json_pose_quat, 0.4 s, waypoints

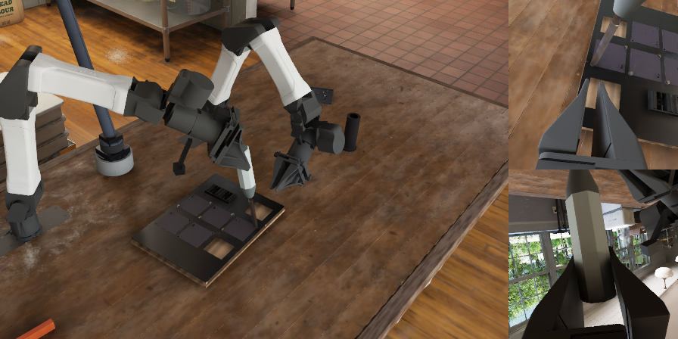R 430 45 206, 60 65 -46, -74 67 -2, 34. L 444 147 88, 16 -85 -50, -98 -18 -1, 12. Camera 1034 -653 883, -51 62 -60, 75 66 4
{"right": {"position": [0.430, 0.045, 0.206], "rotation": [0.477, -0.350, 0.781, 0.202], "gripper": 0.034}, "left": {"position": [0.444, 0.147, 0.088], "rotation": [0.316, 0.663, -0.558, 0.387], "gripper": 0.012}}

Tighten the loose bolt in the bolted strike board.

{"right": {"position": [0.449, 0.062, 0.209], "rotation": [0.424, -0.361, 0.810, 0.184], "gripper": 0.024}, "left": {"rotation": [0.317, 0.663, -0.558, 0.386]}}
